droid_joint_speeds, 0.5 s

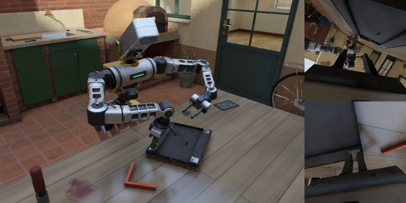R joints 84 35 -88 98 -86 100 -139, 401 -150 66, -23 -11 -97, 40 -92 0, 15. L joints 75 66 -92 109 -22 44 105, 398 104 144, 0 -96 -28, 96 8 -26, 48. Torso joints 311. Base. Camera 1088 -811 748, -66 62 -43, 68 73 1

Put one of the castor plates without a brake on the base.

[-0.01, 0.01, -0.01, 0.00, -0.01, -0.01, -0.01, 1.00, 0.00, 0.00, 0.00, 0.00, 0.00, 0.00, 0.00, 0.56, 0.000, 0.000, 0.000, 0.000]
